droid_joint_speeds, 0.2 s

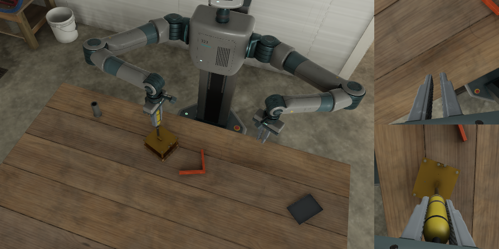R joints 100 38 -90 116 -81 93 -2, 531 -160 251, 0 -1 -100, 98 -18 0, 31. L joints 99 67 -92 131 97 -92 -137, 446 330 218, 0 0 -100, -36 -93 0, 14. Torso joints 676. Base. Camera 1308 218 1468, -54 -16 -82, -32 95 2

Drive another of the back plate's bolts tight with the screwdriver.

[0.11, -0.38, 0.04, -0.01, 0.17, 0.00, 0.34, 1.00, -0.02, 0.00, -0.01, 0.00, -0.02, 0.01, 0.00, 0.89, 0.009, 0.000, 0.000, 0.00]
